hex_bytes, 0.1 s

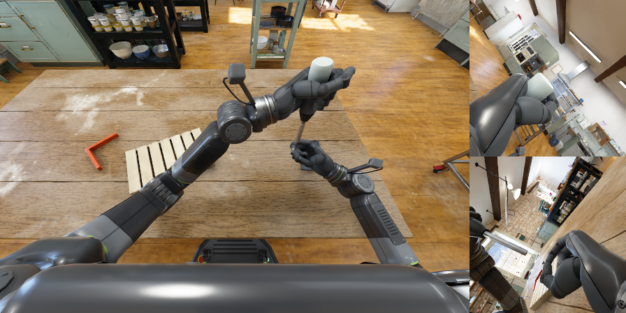R 169 397 267, -97 -21 -8, -9 0 100, 0, tips 19 41 106, 19 53 107, 7 45 63, -10 43 56, -22 41 51. L 207 168 243, 88 -20 -44, -41 18 -90, 0, tips 35 -63 103, 20 -36 70, 6 -34 70, -9 -30 66, -21 -29 65. Base. Head 0 53. Camera 1321, 0 85 53, 100 0 0

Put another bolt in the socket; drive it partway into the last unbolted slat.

800800800800800800FFF8008008008008008008008008008008008008008008007AC7F18398017987DAFFF800800800800800800800800800800800800800800800800800800800800
